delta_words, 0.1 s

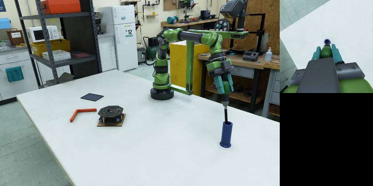R 339 334 782, 16 89 -43, -94 0 -35, 36. Camera 590, -2 38 92, 100 6 0

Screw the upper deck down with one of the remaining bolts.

R left 1 up 5 away 2 tipaway 1 close 35
